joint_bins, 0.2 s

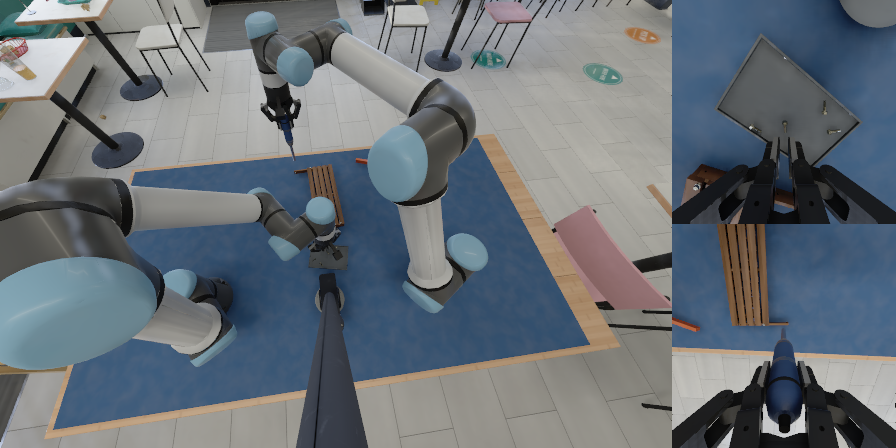R joints 33 32 59 91 90 31, 584 84 280, 0 0 -100, -5 100 0, 30. L joints 55 10 130 140 90 82, 192 -6 43, 0 0 -100, -44 90 0, 9. Camera -99 -8 843, 43 -6 -90, -13 -99 0

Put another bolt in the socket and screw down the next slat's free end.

128 128 128 128 128 128 0 131 130 128 130 132 136 29
